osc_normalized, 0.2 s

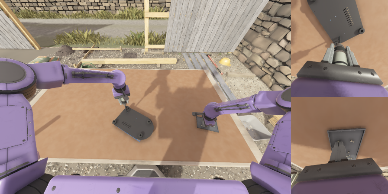R 449 -430 18, -1 -21 -98, 100 -8 0, 2. L 530 157 178, 0 0 -100, -34 94 0, 35. Base. Camera 127 2 718, 64 1 -77, 2 -100 0

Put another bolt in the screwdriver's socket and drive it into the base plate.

[0.000, 0.000, 0.000, 0.000, 0.000, 0.000, 1.00, 0.002, 0.000, -0.020, 0.000, 0.000, 0.000, 0.79, 0.000, 0.000, 0.000]
